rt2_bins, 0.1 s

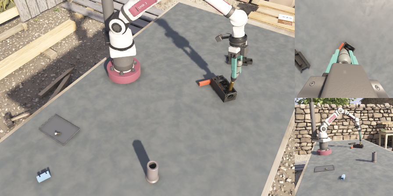R 473 -248 139, 14 -20 -97, -81 -59 0, 30. Camera -66 -1007 880, 13 67 -73, 98 -18 0

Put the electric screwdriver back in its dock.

0 128 128 128 128 128 128 254
